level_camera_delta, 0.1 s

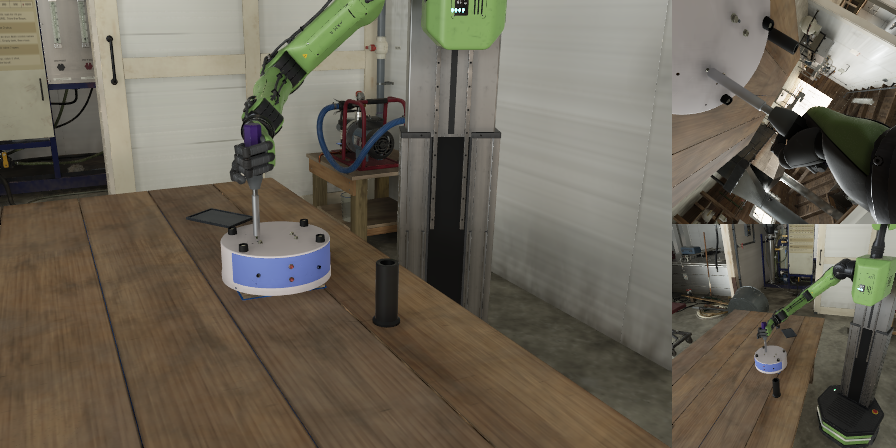R -196 268 1150, -64 15 -76, 77 14 -62, 0, tips 35 65 102, 20 37 69, 5 37 68, -9 33 64. Base. Camera 508, 0 31 95, 100 1 0

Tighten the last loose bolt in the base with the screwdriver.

R499503498500501500500t498505497i501507487m500508489r499508488 B500500500
